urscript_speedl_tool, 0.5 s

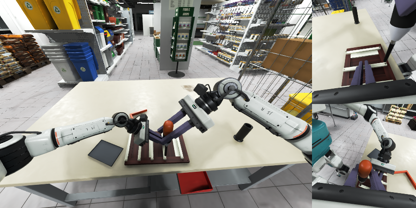R 27 331 236, -73 65 -18, -25 -1 97, 36. L 39 498 317, 74 67 3, 4 0 -100, 8. Base. Head -4 38. Camera 536, 0 61 79, 100 0 0

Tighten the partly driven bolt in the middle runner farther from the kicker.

speedl(in_tool([-0.011, -0.006, 0.016, 0.00, 0.00, 0.00]), a=5) # right
rq_move(204) # right
speedl(in_tool([0.000, 0.000, 0.000, 0.00, 0.00, 0.00]), a=5) # left
rq_move(237) # left
set_base([0.000, 0.000, 0.000])
set_head([0.00, 0.00])
